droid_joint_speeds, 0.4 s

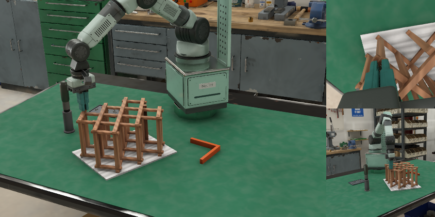R joints -33 51 -17 80 17 52 81, 530 192 188, 0 0 -100, -94 -34 0, 6. Camera 739 1894 896, -27 -88 -40, -95 31 -3

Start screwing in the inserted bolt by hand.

[-0.22, 0.08, -0.40, 0.00, 0.41, 0.10, 1.52, 1.00]
